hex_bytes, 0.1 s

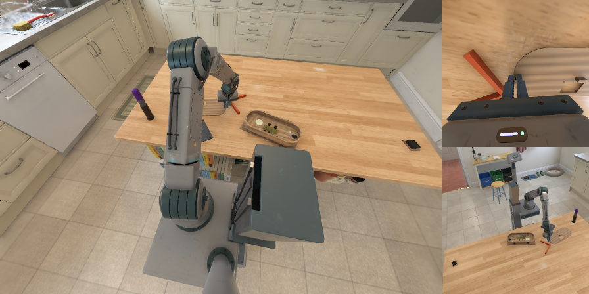R 31 644 707, -6 97 24, -99 -3 -13, 6. Base. Head -80 58. Camera 666, 0 85 53, 100 0 0

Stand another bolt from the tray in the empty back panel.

7FC8037F7800800800FF6800800800800800
